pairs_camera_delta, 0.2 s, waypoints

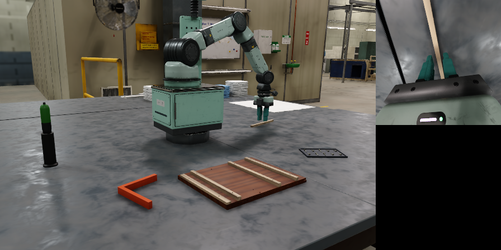R 406 -35 1669, 0 97 23, 70 16 -69, 25. Camera 371, 0 -97 -22

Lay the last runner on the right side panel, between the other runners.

position x=+1 y=+3 z=+1
